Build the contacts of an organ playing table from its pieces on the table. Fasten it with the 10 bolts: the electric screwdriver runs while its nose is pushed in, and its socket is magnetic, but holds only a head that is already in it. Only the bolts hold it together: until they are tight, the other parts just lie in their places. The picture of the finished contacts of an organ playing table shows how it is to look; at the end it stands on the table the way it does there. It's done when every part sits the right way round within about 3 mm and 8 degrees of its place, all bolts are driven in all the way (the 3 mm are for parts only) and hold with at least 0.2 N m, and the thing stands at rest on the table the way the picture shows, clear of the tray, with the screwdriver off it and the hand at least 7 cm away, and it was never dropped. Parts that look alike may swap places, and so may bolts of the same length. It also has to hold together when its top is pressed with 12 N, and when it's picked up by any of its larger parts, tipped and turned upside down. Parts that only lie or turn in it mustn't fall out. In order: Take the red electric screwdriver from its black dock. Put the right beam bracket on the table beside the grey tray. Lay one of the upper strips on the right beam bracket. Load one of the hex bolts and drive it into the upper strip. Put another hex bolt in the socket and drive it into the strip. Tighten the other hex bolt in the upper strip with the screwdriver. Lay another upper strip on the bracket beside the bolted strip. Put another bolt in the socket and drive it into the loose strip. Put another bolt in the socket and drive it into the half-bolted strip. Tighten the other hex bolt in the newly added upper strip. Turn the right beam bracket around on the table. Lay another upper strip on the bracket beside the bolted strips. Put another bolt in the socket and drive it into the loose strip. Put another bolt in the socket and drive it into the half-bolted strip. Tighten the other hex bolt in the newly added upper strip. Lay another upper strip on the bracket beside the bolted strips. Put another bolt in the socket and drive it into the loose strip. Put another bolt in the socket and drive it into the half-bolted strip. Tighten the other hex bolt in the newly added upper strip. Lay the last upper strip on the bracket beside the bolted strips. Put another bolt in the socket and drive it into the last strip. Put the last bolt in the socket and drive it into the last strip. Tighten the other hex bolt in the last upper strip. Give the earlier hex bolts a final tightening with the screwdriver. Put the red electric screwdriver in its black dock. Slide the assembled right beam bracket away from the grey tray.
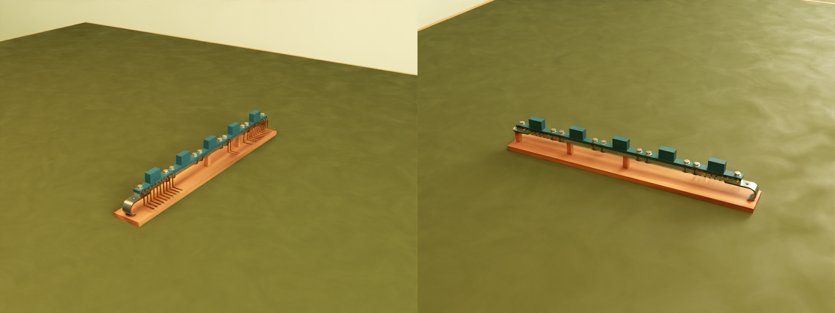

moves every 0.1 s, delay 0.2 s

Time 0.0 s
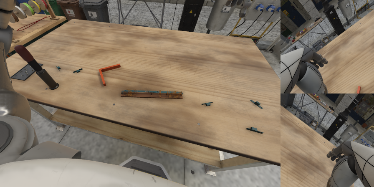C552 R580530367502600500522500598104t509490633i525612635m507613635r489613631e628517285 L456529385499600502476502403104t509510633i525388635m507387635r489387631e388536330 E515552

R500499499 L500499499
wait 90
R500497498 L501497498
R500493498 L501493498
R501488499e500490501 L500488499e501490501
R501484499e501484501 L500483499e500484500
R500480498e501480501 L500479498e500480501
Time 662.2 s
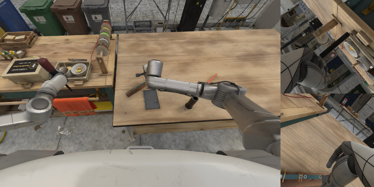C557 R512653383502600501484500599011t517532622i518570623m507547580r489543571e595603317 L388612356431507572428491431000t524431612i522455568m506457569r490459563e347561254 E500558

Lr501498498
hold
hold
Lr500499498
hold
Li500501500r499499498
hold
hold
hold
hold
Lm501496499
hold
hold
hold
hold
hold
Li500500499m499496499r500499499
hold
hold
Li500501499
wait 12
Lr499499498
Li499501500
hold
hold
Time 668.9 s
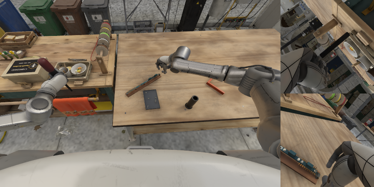C557 R539655403502600501438500578011t517532622i518570623m507547580r489543571e612583319 L388611356431507572428491431000t524431612i522455568m507457569r489459563e347560254 E500558

Lm499496499
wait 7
Li499500500
hold
hold
hold
Li500501499
hold
Li501501499
hold
Lr499498498
hold
hold
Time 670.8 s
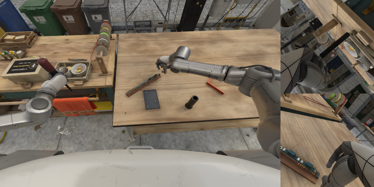C557 R539655403501600501438500578011t517532622i518570623m507547580r489543571e612583319 L388611356431507572428491431000t524431612i523455568m506457569r489459563e347560254 E500558

hold
hold
Lm501496499
Li499501500
Lr500499499
hold
hold
hold
Lm499496499r500499498
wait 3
Lr501499498
Li500500499
hold
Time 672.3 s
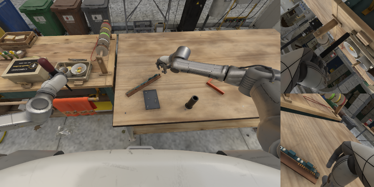C557 R539655403501600501438500578011t517532622i518570623m507547580r489543571e612583319 L388611356431507572428491431000t524431612i522455569m506457569r489459563e347560254 E500558

hold
hold
Lr499499498
hold
Li501501499
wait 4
Li499501499
Lr500499499
hold
Lm501496499
hold
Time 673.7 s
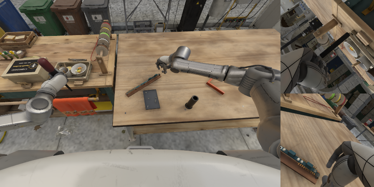C557 R539655403501600501438500578011t517532622i518570623m507547580r489543571e612583319 L388611356431507572428491431000t524431612i522455568m506457569r489459563e347560254 E500558

hold
hold
Li500501500
Lm499497499
hold
hold
hold
Lr500498498
hold
hold
Lm500496499
Li499501499
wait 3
Lr499499498
